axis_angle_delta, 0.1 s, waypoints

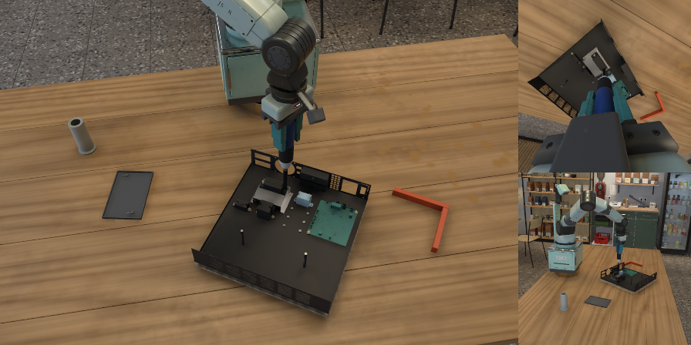R 412 -23 225, 0 1 -100, -56 83 1, 32. Camera 1050 -164 892, -64 8 -76, 15 99 -2

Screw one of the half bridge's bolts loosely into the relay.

position: 0.0 0.1 0.1; rotation: -0.39 -0.65 -0.65 1.1; gripper: 0.1
